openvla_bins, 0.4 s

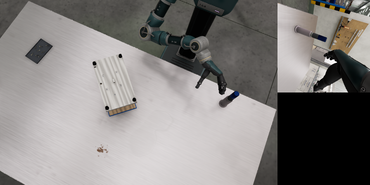R 346 -17 1138, -22 97 12, 97 23 -4, 96, tips 15 -12 123, 21 105 124, 4 106 126, -13 107 121, -28 103 103. Base. Camera 1310, 1 -31 -95

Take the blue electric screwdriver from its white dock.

194 113 119 91 98 96 255 128 128 128 128 128 128 128 128 128 128 128 128 128 128 128 128 128 128
